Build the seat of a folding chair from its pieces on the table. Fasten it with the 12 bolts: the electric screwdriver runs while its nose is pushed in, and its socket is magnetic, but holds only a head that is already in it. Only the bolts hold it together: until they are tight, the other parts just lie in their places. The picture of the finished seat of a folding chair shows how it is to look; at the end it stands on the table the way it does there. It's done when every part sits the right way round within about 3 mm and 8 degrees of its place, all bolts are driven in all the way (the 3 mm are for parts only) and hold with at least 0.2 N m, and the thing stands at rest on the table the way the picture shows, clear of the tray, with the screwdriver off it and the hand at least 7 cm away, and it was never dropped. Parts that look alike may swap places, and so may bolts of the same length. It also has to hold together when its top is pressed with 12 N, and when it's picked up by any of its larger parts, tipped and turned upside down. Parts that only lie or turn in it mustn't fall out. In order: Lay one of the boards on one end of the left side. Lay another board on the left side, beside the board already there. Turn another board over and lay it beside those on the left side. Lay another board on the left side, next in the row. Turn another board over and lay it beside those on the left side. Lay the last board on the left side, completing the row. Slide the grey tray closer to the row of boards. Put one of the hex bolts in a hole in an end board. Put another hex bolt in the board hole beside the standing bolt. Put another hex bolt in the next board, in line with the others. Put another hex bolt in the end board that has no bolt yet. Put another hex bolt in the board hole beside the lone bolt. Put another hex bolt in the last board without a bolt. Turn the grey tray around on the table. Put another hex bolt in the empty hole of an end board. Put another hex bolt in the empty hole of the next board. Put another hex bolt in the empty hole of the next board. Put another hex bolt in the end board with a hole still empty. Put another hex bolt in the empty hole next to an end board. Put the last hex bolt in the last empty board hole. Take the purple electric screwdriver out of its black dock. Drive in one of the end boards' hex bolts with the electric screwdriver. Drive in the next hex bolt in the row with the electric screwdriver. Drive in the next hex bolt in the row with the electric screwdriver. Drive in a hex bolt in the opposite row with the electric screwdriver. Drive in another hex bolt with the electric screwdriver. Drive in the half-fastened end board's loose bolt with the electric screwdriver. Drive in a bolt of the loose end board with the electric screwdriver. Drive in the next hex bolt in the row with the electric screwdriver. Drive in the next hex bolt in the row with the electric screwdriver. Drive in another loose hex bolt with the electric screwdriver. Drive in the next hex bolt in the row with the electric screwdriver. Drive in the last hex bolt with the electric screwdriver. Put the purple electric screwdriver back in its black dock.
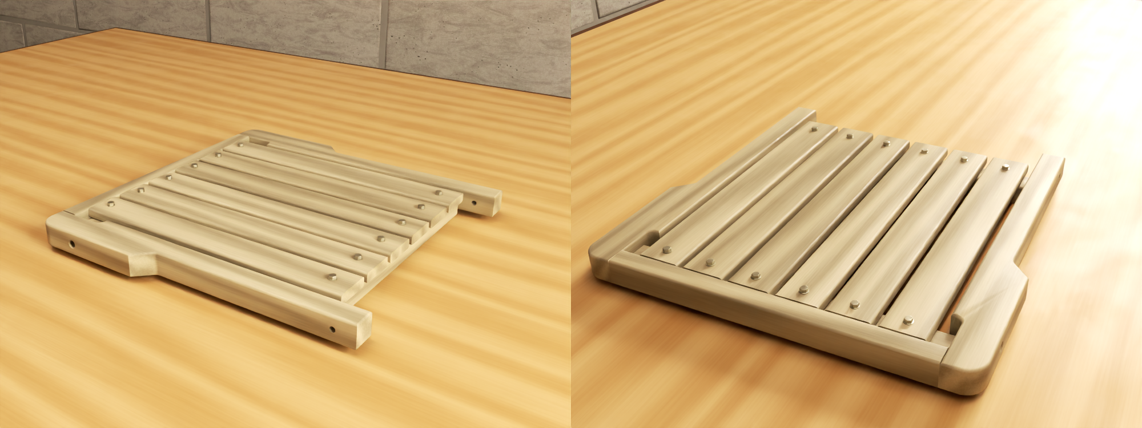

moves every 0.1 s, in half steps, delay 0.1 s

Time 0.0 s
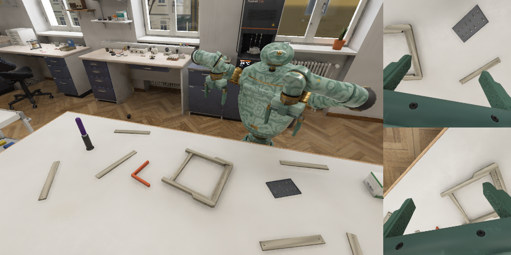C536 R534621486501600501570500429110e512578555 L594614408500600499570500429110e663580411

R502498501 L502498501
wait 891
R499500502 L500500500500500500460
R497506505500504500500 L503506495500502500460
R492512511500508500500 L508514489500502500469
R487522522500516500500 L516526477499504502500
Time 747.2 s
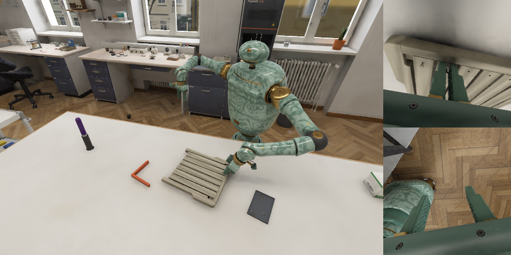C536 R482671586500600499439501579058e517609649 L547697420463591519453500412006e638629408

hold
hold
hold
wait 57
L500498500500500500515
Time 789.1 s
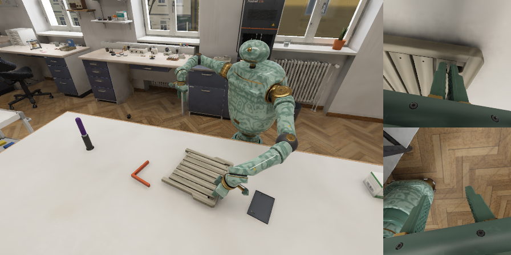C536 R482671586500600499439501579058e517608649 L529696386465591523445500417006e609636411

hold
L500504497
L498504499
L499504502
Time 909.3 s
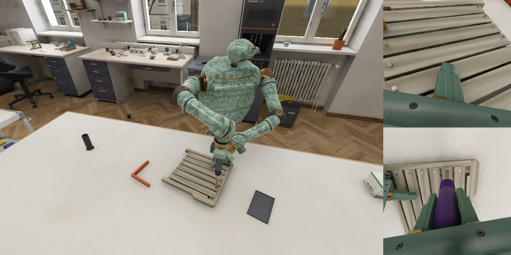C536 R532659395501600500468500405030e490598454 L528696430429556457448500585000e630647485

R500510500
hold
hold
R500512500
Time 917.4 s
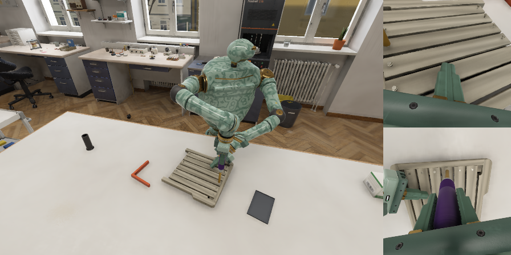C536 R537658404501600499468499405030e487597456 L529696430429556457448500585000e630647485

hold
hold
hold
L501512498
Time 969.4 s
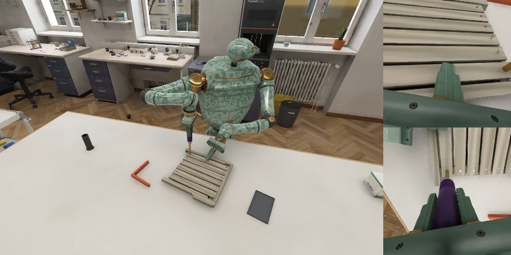C536 R499660457501600500468500405030e438620494 L523696444443556440427500569000e624664495

R500506500
R499500502
R499488502e499490502
R500478500
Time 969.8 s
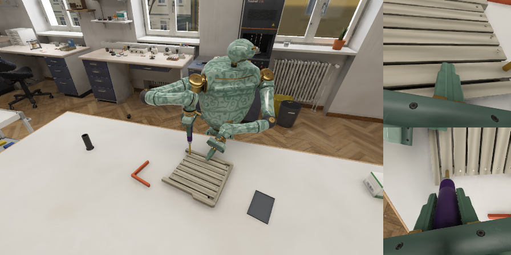C536 R499659457502600499468500405030e438619494 L523696444443556440427500569000e624663496

R498472496
R495470489
R491480484
R488490479
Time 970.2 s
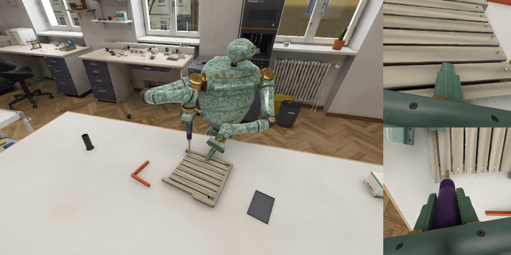C536 R498653455502600500468501405030e438618493 L523696443443556440427500569000e624663496

R486496478
R490498483
R494498491
R498498496
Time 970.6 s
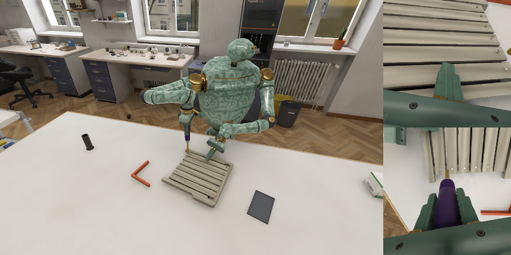C536 R496653452502600500468501405030e439618493 L523696443443556440427500569000e624663496

hold
hold
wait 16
R500500497
R497504491
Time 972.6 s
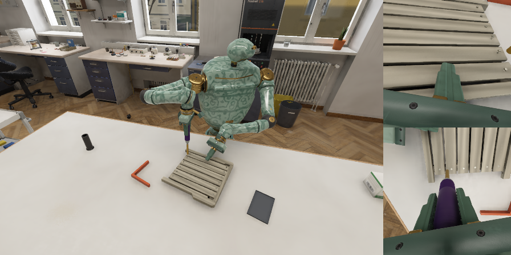C536 R495653452502600500468501405030e439618493 L523696443443556440427500569000e624663496

R493508485
R495510487
R497508491
R498508496
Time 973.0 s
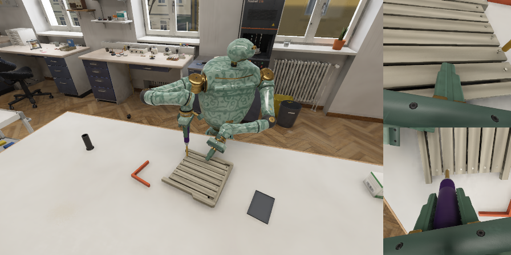C536 R494655449502600500468501405030e439618492 L523696443443556440427500569000e624663496

R500508500
R500510500
R500510500
R500510500
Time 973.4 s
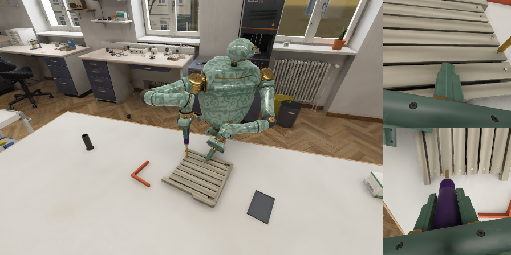C536 R494657449501600499468500405030e439619493 L523696443443556440427500569000e624663496

hold
hold
R500506500
R500508500
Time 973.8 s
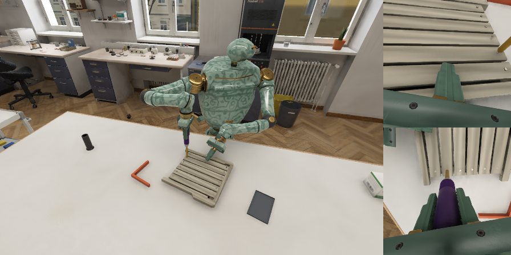C536 R494658449501600500468500405030e439619493 L523696443443556440427500569000e624663496

hold
R500506500
R500508500
hold
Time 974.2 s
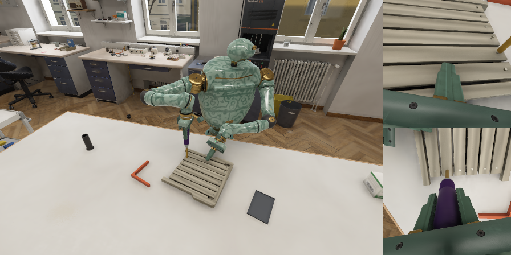C536 R494658449501600500468500405030e439619493 L523696443443556440427500569000e624663496

hold
hold
R500508500
hold
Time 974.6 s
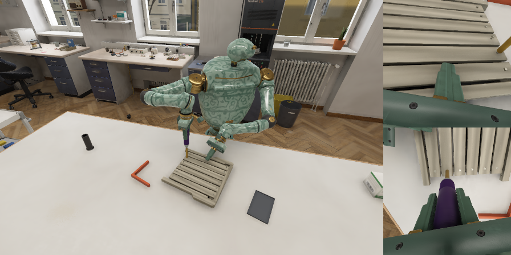C536 R494658449501600500468500405030e439619493 L523696443443556440427500569000e624663496

hold
hold
hold
hold
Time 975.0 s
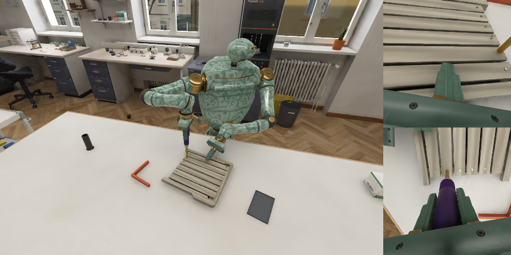C536 R494658449501600500468500405030e439619493 L523696443443556440427500569000e624663496

hold
hold
hold
hold
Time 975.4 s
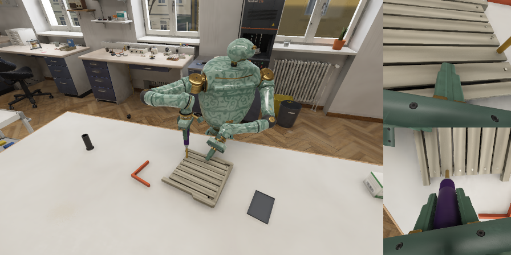C536 R494658449501600500468500405030e439619493 L523696443443556440427500569000e624663496

hold
hold
hold
hold
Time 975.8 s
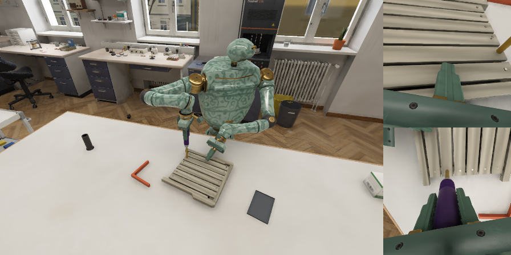C536 R494659449501600500468500405030e439619493 L523696443443556440427500569000e624663496

hold
hold
R500506500
R500508500
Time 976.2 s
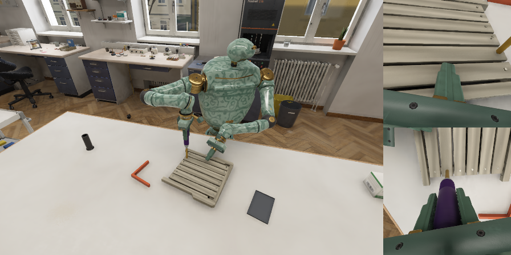C536 R494659449501600500468500405030e438619493 L523696443443556440427500569000e624663496

hold
R502508501
hold
R500508500
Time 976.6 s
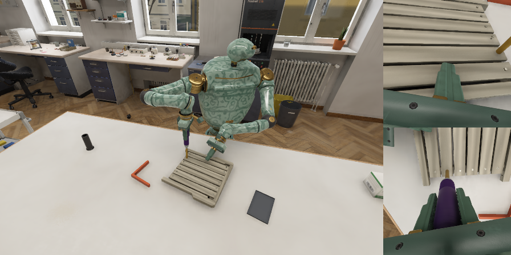C536 R494659449501600499468500405030e438619493 L523696443443556440427500569000e624663496

hold
R500508500
hold
hold
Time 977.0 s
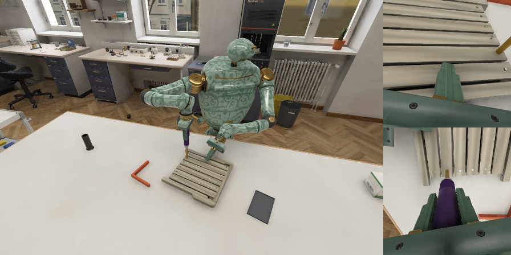C536 R494659449501600500468500405030e438619493 L523696443443556440427500569000e624663496

R500508500
hold
R500508500
hold
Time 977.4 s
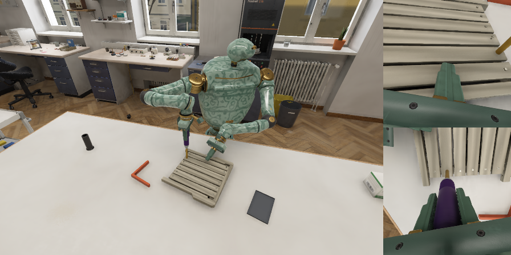C536 R494660449501600500468500405030e438619493 L523696443443556440427500569000e624663496

R500508500
hold
R500508500
hold
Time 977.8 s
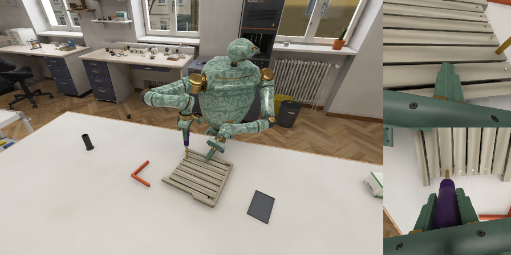C536 R494660449501600500468500405030e438619493 L523696444443556440427500569000e624663496

R500510500
R500508500501502498500
hold
hold
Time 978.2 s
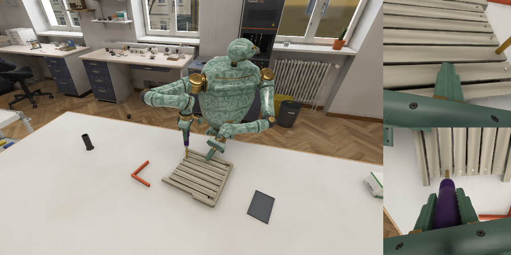C536 R494660449502600499468500405030e438619493 L523696444443556440427500569000e624663496

hold
R501510498
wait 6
R500508500
hold
R502506501
R503502500
R501492498
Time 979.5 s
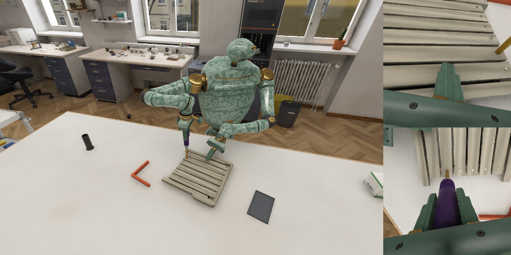C536 R494659449501600499468500405030e438619493 L523696444443556440427500569000e624663496

R500480500
R498472496
R495466489
R493476483
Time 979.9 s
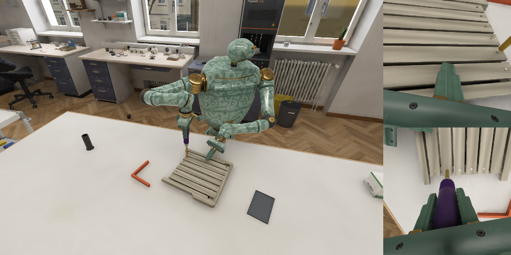C536 R494654448502600500468501405030e439618492 L523696443443556440427500569000e624663496

R487488476
R486494478
R490498483
R495500489
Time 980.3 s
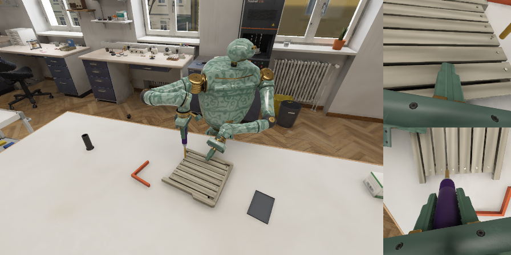C536 R491653443502600500468501405030e440618491 L523696443443556440427500569000e624663496

hold
hold
hold
hold
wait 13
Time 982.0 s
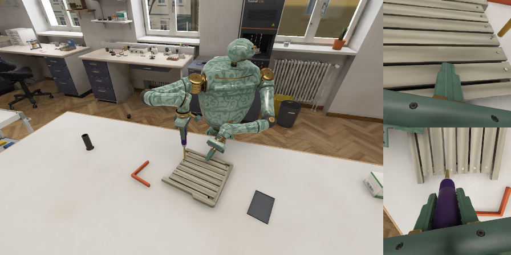C536 R491653443502600500468501405030e440618491 L523696443443556440427500569000e624663496

hold
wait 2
R498498499
R495502494
R494508488
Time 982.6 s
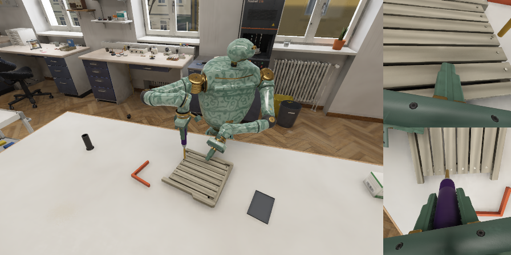C536 R491653443502600500468501405030e440618491 L523696443443556440427500569000e624663496

R494510488
R495510489
R496510495
R498510499
